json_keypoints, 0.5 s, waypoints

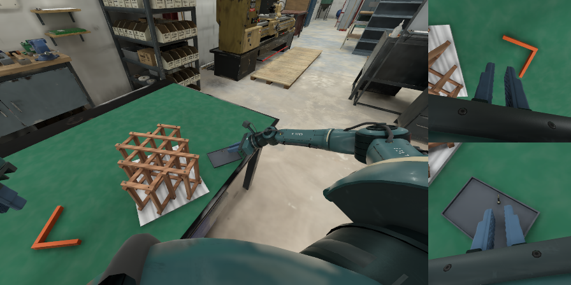R 559 -316 40, 55 53 -65, 69 -72 -1, 15. L 401 289 272, 1 0 -100, 17 99 0, 16. Base. Head -23 43. Camera 105 -33 581, 67 -29 -69, -39 -92 0
{"right": {"points": [493.8, -380.2, 117.3, 547.0, -303.7, 39.7, 571.6, -329.2, 39.5]}, "left": {"points": [399.8, 289.0, 392.1, 403.9, 306.8, 272.2, 397.7, 271.3, 272.1]}, "base": [0.0, 0.0, 0.000], "head": [-0.405, 0.757]}

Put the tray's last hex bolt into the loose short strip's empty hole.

{"right": {"points": [503.8, -368.1, 113.1, 558.6, -292.4, 35.8, 582.5, -318.1, 35.6]}, "base": [0.1, -0.1, 0.000], "head": [-0.402, 0.756]}
